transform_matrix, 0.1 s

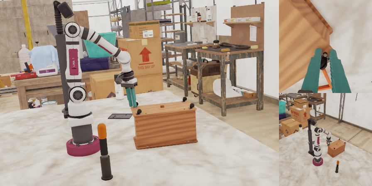R 272 15 193, 10 5 -99, -61 79 -2, 15. Camera -60 -1504 608, 23 95 -22, 96 -25 -8
matrix: -0.789 -0.606 0.101 0.272 -0.605 0.795 0.050 0.015 -0.110 -0.021 -0.994 0.193; gripper: 0.015

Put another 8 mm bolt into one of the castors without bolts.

matrix: -0.786 -0.610 0.097 0.271 -0.609 0.792 0.048 0.015 -0.106 -0.022 -0.994 0.208
